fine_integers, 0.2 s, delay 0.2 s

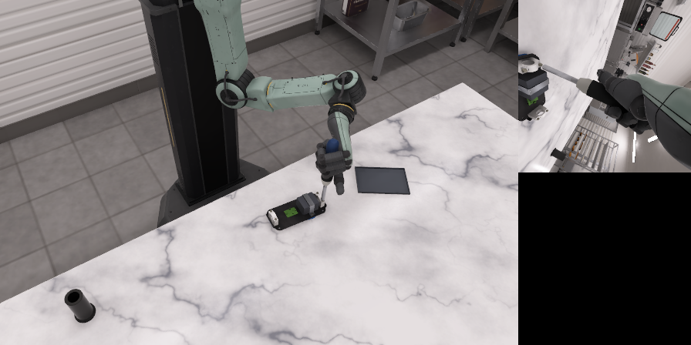R 501 0 181, 0 -95 -32, 100 1 -3, 0, tips 80 114 95, 28 38 83, 6 37 70, -16 38 60. Camera 1016 -461 996, -55 34 -76, 53 85 0
50105,-7,18129,14288,14672,-10609,0,8012,11404,9478,2843,3813,8319,637,3745,6969,-1565,3768,6042

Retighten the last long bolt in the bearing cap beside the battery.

50032,48,18810,14335,14711,-10567,0,7895,11397,9581,2865,3817,7824,641,4040,6904,-1558,4050,5839
